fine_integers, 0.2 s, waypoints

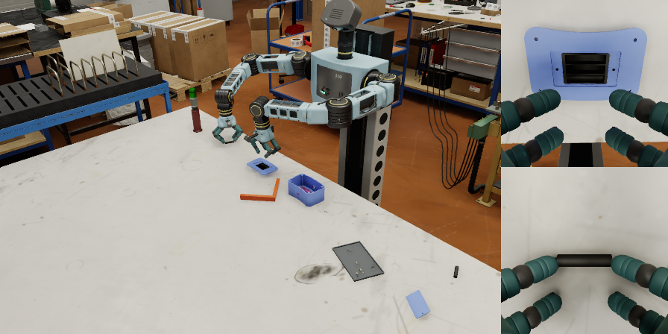R 451 -336 -2, 4 8 -100, 91 -41 0, 39, tips 19 -28 112, 19 28 112, -19 28 112, -19 -28 112. L 473 -29 59, -8 0 -100, -3 -100 0, 36, tips 19 26 110, 19 -26 110, -19 -25 110, -19 26 110. Base. Camera 1436 1199 929, -50 -70 -51, -79 61 -6
45088,-33615,-156,-25980,-16725,-1169,3950,1852,-2756,11203,1857,2814,11237,-1857,2798,11235,-1857,-2764,11190,47340,-2890,5934,31367,-477,-1265,3552,1864,2600,11041,1857,-2572,11001,-1857,-2529,10981,-1857,2560,11008,0,0,0

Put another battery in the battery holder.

45094,-33604,-164,-25974,-16725,-1176,2246,1852,-1834,10932,1857,1896,10920,-1857,1883,10921,-1857,-1796,10923,47346,-2892,5927,31367,-479,-1267,3619,1864,2677,11100,1857,-2643,11081,-1857,-2473,10942,-1857,2551,11035,6,5,2
